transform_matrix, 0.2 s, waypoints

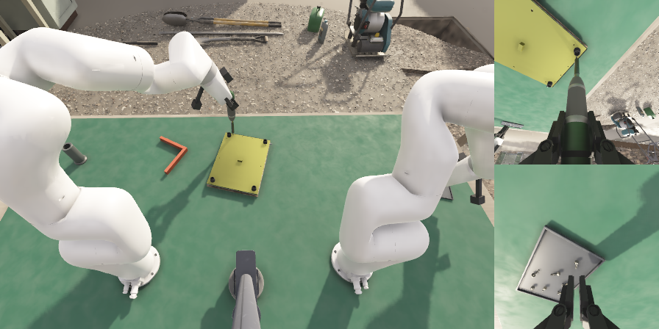R 316 -689 51, 21 7 -98, -31 95 0, 7. L 564 48 205, 19 -42 -89, 91 42 -1, 30. Camera -90 -1 795, 55 -1 -84, -2 -100 0
right matrix: -0.927 -0.313 0.209 0.316 -0.304 0.950 0.073 -0.689 -0.221 0.004 -0.975 0.051; gripper: 0.007
left matrix: -0.372 0.909 0.186 0.564 0.807 0.416 -0.420 0.048 -0.459 -0.006 -0.889 0.205; gripper: 0.030

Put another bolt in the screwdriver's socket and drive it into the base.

right matrix: -0.940 -0.268 0.213 0.317 -0.260 0.964 0.063 -0.690 -0.222 0.004 -0.975 0.040; gripper: 0.008
left matrix: -0.372 0.910 0.185 0.561 0.808 0.415 -0.418 0.049 -0.457 -0.006 -0.889 0.203; gripper: 0.000
